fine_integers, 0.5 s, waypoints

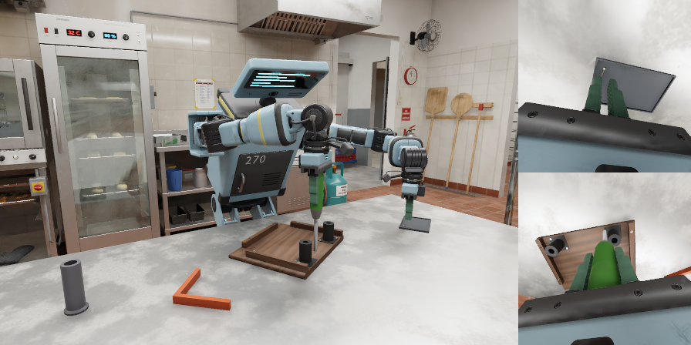R 657 -149 195, 1 1 -100, 55 -84 0, 33. L 587 315 48, -1 0 -100, -53 85 0, 11. Base. Camera 1323 -665 421, -87 45 -19, 46 89 -1
65702,-14859,19482,-30040,-8925,-138,3300,58685,31520,4817,8653,-30141,-8,1079,0,0,0

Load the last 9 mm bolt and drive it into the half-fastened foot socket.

65784,-15027,18368,-30042,-8922,-143,2362,58673,31521,4822,8652,-30142,-5,1079,1,-6,-5
